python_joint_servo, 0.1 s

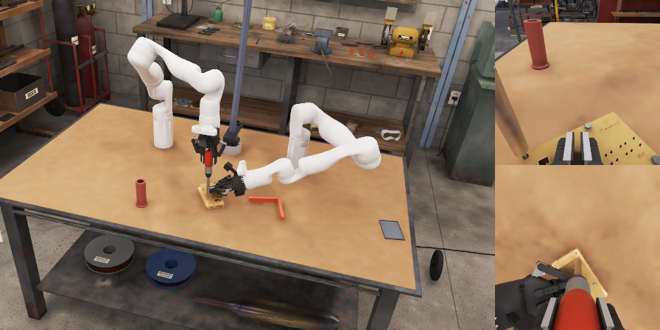R joints 13 50 -63 68 43 85 111, 479 31 229, -1 1 -100, 0 -100 -1, 34. L joints -40 87 -62 123 5 0 98, 428 40 59, 8 -90 -42, -100 -9 0, 6. Camera 1915 461 1125, -84 -16 -52, -23 97 8
right.servo_j([0.225, 0.879, -1.107, 1.191, 0.755, 1.478, 1.932])
right.gripper.move(0.034)
left.servo_j([-0.692, 1.512, -1.086, 2.143, 0.089, -0.004, 1.708])
left.gripper.move(0.006)

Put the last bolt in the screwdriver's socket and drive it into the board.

right.servo_j([0.225, 0.877, -1.106, 1.194, 0.755, 1.477, 1.930])
right.gripper.move(0.000)
left.servo_j([-0.691, 1.524, -1.081, 2.142, 0.094, -0.010, 1.713])
left.gripper.move(0.008)
